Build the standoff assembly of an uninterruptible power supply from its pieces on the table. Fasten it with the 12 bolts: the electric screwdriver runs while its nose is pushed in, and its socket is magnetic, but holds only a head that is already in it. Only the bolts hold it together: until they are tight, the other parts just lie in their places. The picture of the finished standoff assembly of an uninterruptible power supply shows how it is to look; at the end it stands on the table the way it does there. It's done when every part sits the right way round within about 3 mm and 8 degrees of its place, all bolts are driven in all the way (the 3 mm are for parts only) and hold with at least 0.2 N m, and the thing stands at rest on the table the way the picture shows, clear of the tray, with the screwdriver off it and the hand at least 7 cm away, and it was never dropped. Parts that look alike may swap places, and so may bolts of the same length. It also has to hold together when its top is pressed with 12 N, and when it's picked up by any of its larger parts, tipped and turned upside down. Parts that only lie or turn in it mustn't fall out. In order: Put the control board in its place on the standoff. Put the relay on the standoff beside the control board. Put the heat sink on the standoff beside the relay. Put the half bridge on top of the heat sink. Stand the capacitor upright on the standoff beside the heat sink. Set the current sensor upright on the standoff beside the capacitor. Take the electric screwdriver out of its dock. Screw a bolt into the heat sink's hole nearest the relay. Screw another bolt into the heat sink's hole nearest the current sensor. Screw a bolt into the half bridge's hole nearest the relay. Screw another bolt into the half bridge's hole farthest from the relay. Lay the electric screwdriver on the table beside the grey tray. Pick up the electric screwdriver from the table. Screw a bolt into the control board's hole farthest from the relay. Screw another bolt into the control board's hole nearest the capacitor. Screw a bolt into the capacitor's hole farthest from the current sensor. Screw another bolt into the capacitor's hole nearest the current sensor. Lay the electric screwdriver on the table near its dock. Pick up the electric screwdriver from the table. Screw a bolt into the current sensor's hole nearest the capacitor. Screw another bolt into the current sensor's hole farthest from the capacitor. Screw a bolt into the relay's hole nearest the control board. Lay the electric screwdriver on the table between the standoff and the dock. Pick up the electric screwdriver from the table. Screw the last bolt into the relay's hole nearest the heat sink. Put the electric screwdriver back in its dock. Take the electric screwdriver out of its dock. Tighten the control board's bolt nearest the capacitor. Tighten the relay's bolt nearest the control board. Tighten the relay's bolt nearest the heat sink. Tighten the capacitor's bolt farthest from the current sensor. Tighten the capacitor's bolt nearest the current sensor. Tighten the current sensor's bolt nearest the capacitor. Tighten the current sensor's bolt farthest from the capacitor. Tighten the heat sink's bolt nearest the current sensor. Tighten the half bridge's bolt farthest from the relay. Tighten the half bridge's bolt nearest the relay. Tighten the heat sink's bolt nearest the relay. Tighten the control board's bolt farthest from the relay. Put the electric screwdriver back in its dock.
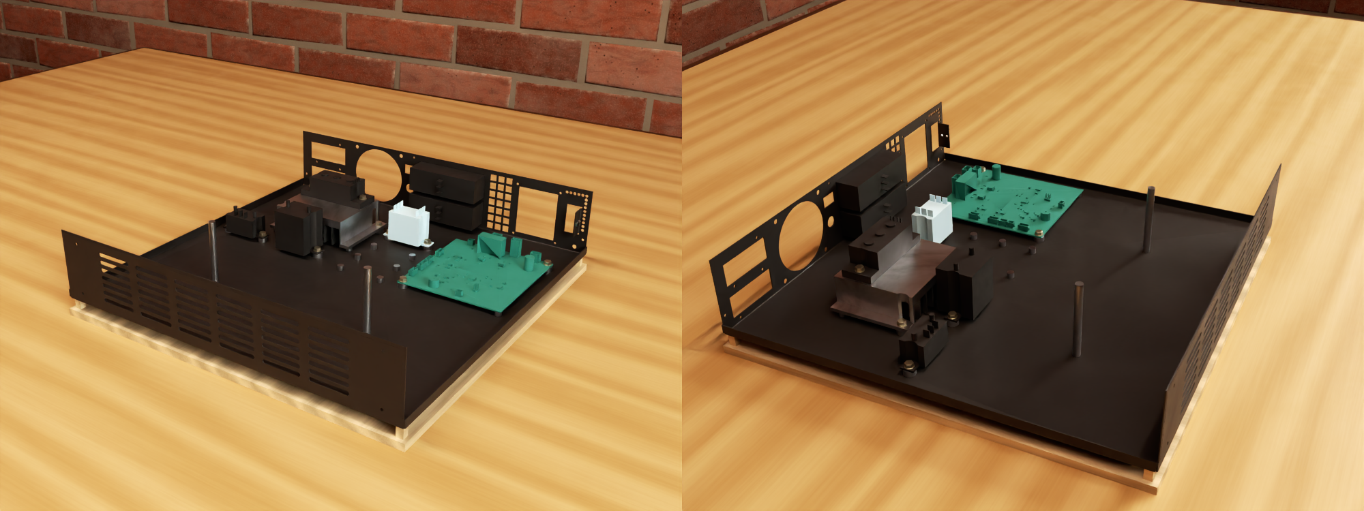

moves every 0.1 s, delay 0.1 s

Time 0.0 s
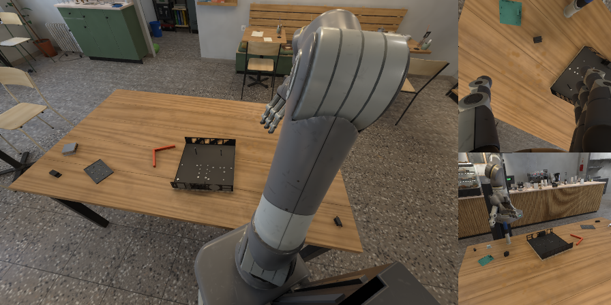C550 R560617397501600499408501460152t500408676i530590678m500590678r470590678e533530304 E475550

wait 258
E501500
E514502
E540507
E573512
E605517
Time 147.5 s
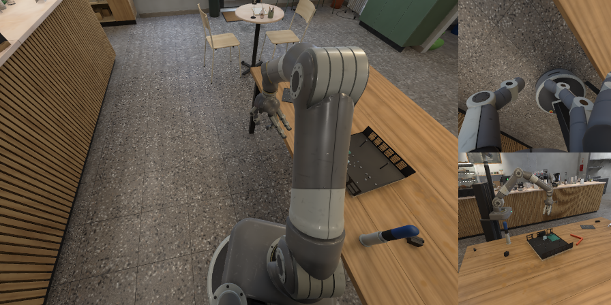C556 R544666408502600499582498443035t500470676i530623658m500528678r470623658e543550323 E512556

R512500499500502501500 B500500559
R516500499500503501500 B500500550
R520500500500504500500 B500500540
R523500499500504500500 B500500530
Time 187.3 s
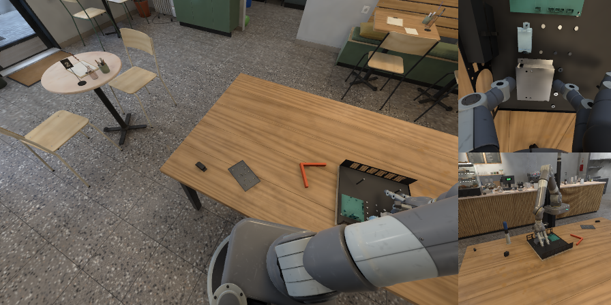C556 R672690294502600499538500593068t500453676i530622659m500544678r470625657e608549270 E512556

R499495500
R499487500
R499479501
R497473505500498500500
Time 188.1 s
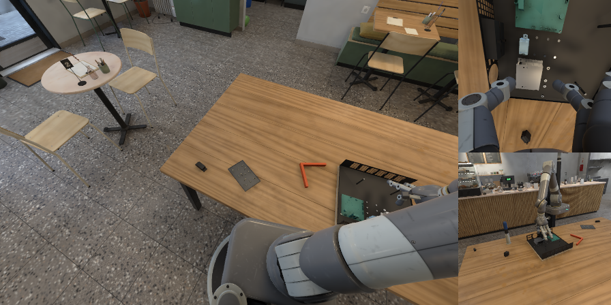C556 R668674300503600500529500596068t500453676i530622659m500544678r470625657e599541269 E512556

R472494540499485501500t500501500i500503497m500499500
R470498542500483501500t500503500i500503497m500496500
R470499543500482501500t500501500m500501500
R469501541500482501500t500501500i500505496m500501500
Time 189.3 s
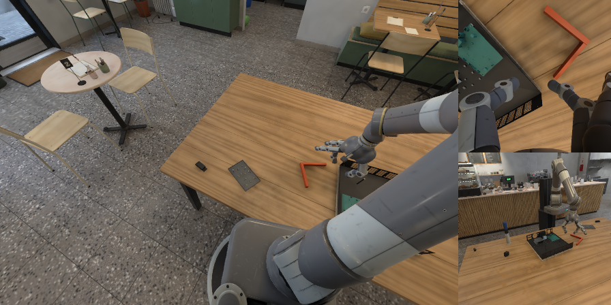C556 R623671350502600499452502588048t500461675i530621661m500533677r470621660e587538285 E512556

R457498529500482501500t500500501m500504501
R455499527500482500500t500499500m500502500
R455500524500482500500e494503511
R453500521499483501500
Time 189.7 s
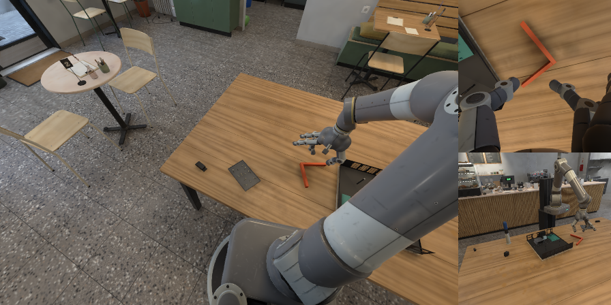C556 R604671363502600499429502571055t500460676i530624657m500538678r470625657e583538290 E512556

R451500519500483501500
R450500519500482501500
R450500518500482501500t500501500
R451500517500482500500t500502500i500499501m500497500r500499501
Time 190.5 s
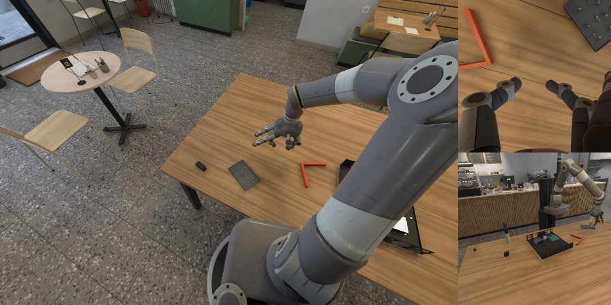C556 R557671378502600499402502520035t500467674i530619662m500526675r470619662e573541304 E512556

R446500504500483501500t500497502m500508503
R447499503500483501500t500493502m500512503
R448499503500482501500t500498501m500503501e489505514
R448499501500482500500t500498500m500502500
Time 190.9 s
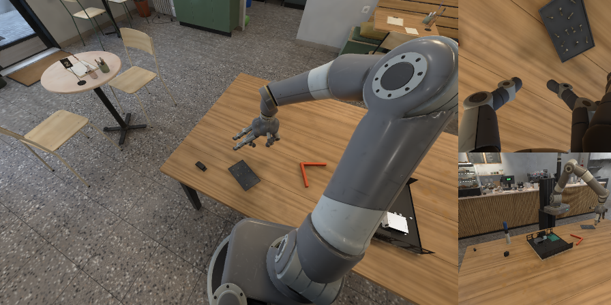C556 R537671380501600499400501496047t500464676i530624657m500534678r470623658e568542308 E512556

R449500499500482500500t500500499
R448500497501483501500t500500499
R449500495500483501500t500501500m500499500
R449499492500483501500
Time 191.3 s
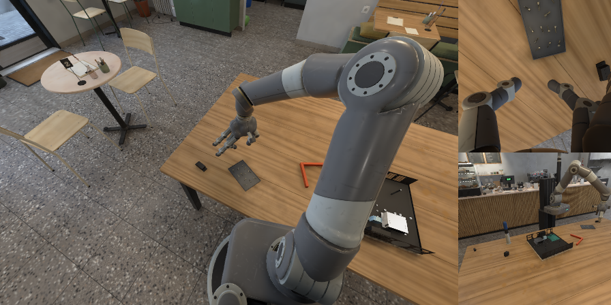C556 R511671379502600499406501466048t500464675i530624657m500535678r470623658e559545316 E512556

R448499491500483501500m500499500
R448500490500483501500t500502500i500499501m500496500r500501499
R450501490500483500500t500501500i500501500m500499500e481510514
R452503490500484501500t500502499i500499501m500497499
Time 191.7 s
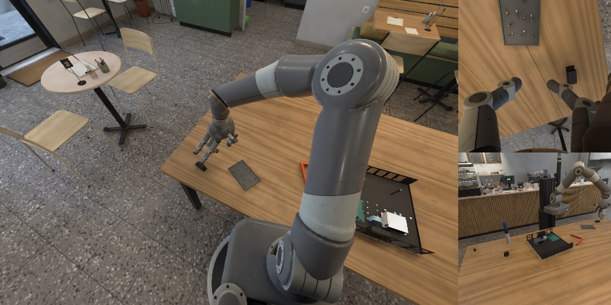C556 R491671376501600499416501445045t500465676i530624657m500533678r470623658e553548320 E512556

R455508490500485501500t500501500i500501500m500501500r500502498
R462513491501487501500
R471516491501491500500t500499501
R481516494500494500500
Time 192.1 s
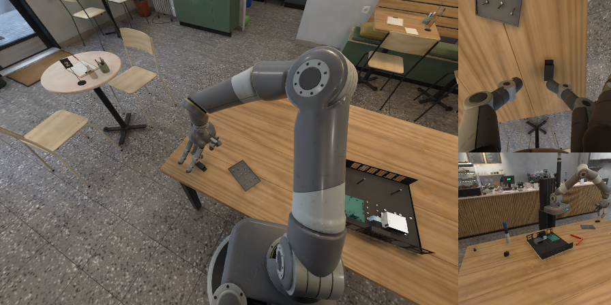C556 R472675372501600500430501429043t500466676i530625657m500532678r470623659e544553326 E512556

R489514497500496501500
R496509500
R499504499
hold
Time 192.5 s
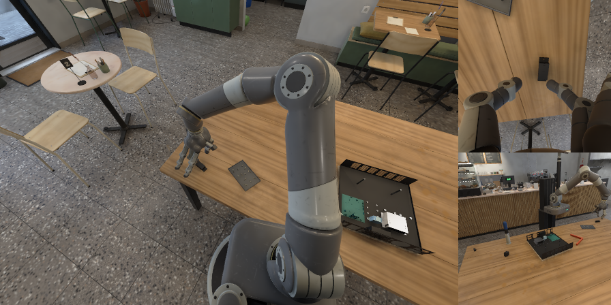C556 R468680371501600500433500426045t500464676i530624658m500533678r470623659e539557330 E512556

hold
hold
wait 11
R499503498
R497507496
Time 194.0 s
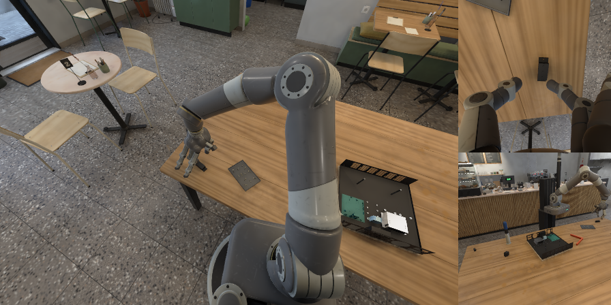C556 R468680371501600500433500426045t500464676i530624658m500533678r470623659e539557330 E512556

R495513493
R494517490
R495519491500499500500
R497518495
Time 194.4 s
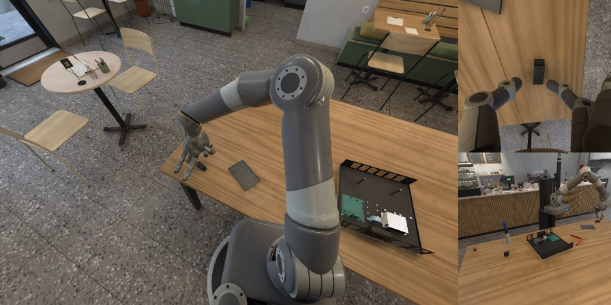C556 R466686368501600500433500426045t500464676i530624658m500533678r470623659e537559331 E512556

R499517498
R499516499
R500512499
R500507500
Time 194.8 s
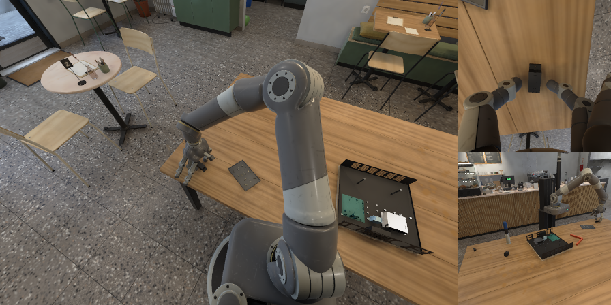C556 R465694366501600499434500425045t500464676i530624658m500533678r470623659e534563334 E512556

R501503500r500503497
hold
R500500500
hold
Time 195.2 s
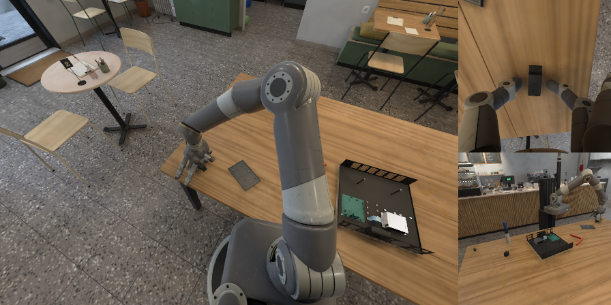C556 R465696366501600500434500425045t500464676i530624658m500533678r470622659e534564335 E512556

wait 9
Rt500506499m500495500r500502498
hold
Rt500506500
Rt500505500m500495500
Rt500505500m500495500
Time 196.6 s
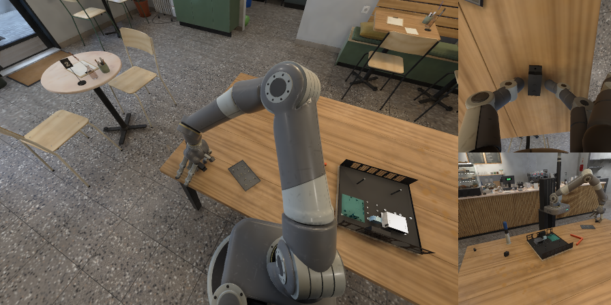C556 R465696366501600500434500425036t500469676i530624658m500528678r470621660e534564335 E512556

Rt500505500
Rt500505500m500495500
Rt500505500m500495500
Rt500505500
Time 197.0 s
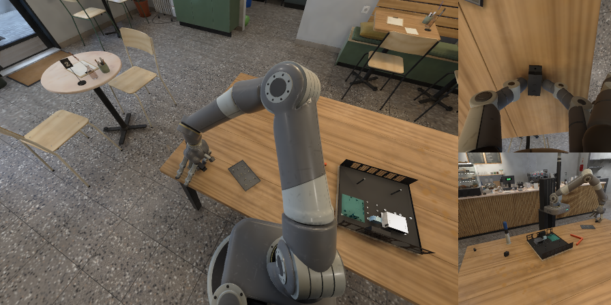C556 R465696366501600500434500425024t500475676i530624658m500523678r470621660e534564335 E512556

Rt500505500m500495500
Rt500502499i500501499m500497499
Rt500504498i500498502m500492497r500499500
Rt500505498i500493506m500491497r500495504
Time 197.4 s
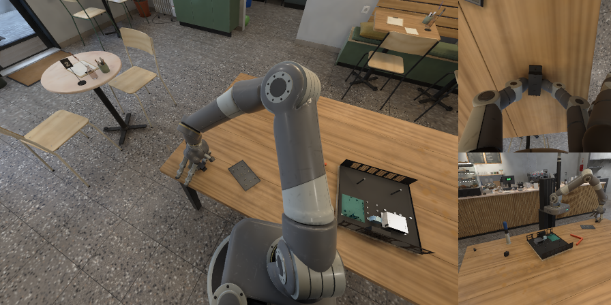C556 R465695366501600500434500425020t500477676i530623658m500521678r470621660e534564335 E512556

Rt500506498i500490508m500490497r500492506
Ri500490508r500494505
Ri500492506m500491497r500496503
Ri500494504r500498501
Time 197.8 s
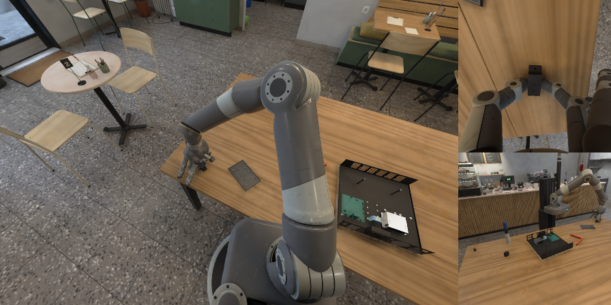C556 R465696366501600500434500425019t500477676i530613666m500520678r470610669e534564335 E512556

hold
Ri500497502
Ri500496503r500496502
Ri500495503r500495503
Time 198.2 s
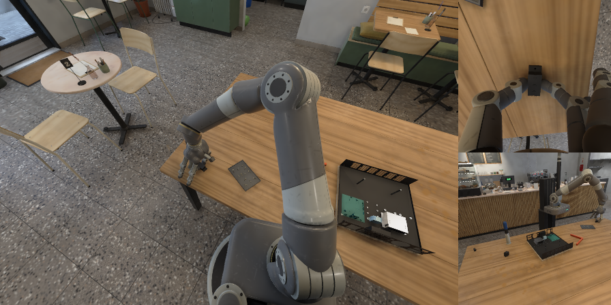C556 R465696366501600500434500425019t500477676i530608670m500520678r470608670e534564335 E512556

Ri500498501r500494503
Ri500501499r500495503
Ri500499500r500496502
Ri500497501r500496502
